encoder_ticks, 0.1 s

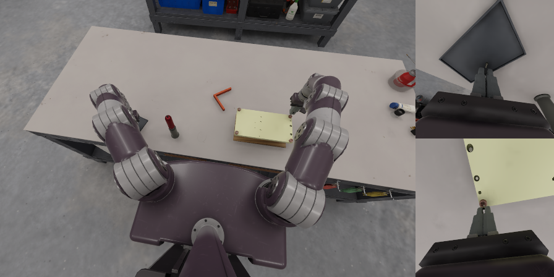R joints 20 76 14 38 0 51 -20, 575 -369 134, -1 1 -100, 0 100 1, 5. L joints 43 87 12 46 -5 47 166, 380 499 28, -20 -10 -97, 42 -91 1, 7. Torso joints 838. Base. Camera 2 10 930, 39 6 -92, 16 -99 0
2271,2916,2210,2485,2051,2626,1822,5,2533,3039,2185,2576,1988,2578,3934,7,838,0,0,2048

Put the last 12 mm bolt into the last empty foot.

2271,2917,2210,2485,2051,2626,1821,0,2532,3054,2179,2564,1989,2580,3935,8,838,0,0,2048
